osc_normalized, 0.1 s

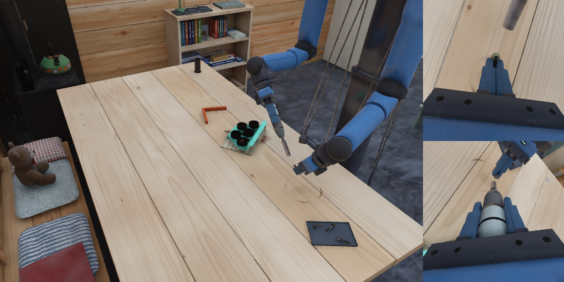R 405 6 233, 1 70 -71, 64 54 54, 36. L 403 168 102, 6 -57 -82, -99 -16 4, 5. Base. Camera 1120 783 891, -39 -70 -60, -88 48 1

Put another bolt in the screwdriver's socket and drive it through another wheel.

[0.003, 0.006, -0.011, 0.000, 0.000, 0.000, 1.00, -0.002, -0.049, 0.008, -0.018, -0.034, -0.076, 1.00, 0.000, 0.000, 0.000]
